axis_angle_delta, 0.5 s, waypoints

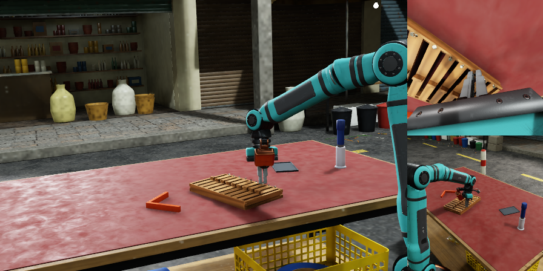R 629 130 46, -11 7 -99, -51 -86 0, 6. Base. Camera -666 1140 532, 85 -50 -19, -52 -85 -5

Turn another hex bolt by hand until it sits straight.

position: -0.2 0.1 0.1; rotation: -0.07 -0.21 0.98 33.5; gripper: 0.3
base: 0.0 0.0 0.0
